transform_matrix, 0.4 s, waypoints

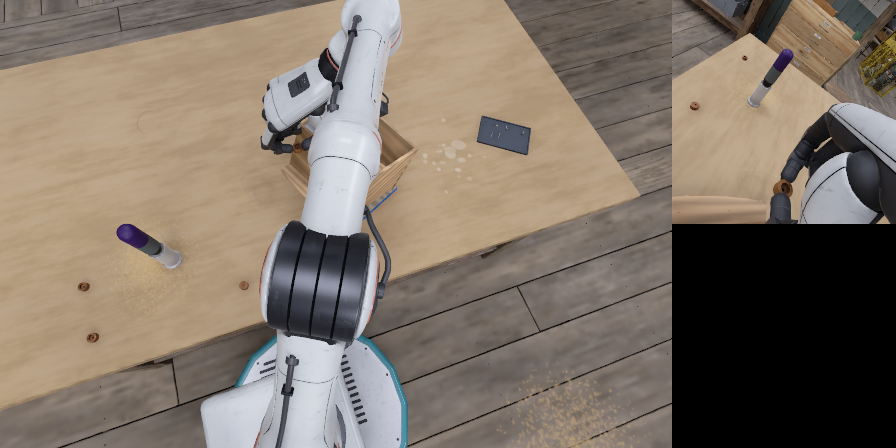R 604 -158 209, 1 4 -100, 6 100 4, 6, tips 25 47 154, 25 84 157, 9 64 89, -14 61 79, -31 59 73. Base. Camera 196 -93 838, 32 -13 -94, -32 -95 3
matrix: -0.998 0.056 0.006 0.604 0.056 0.997 0.043 -0.158 -0.003 0.043 -0.999 0.209; gripper: 0.006; thumb: 0.025 0.047 0.154; index: 0.025 0.084 0.157; middle: 0.009 0.064 0.089; ring: -0.014 0.061 0.079; little: -0.031 0.059 0.073
base: 0.000 0.000 0.000

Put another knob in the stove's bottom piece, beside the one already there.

matrix: -0.950 0.311 0.012 0.637 0.311 0.950 0.038 -0.237 0.000 0.040 -0.999 0.223; gripper: 0.000; thumb: 0.026 0.052 0.153; index: 0.026 0.079 0.155; middle: 0.009 0.063 0.089; little: -0.030 0.059 0.073
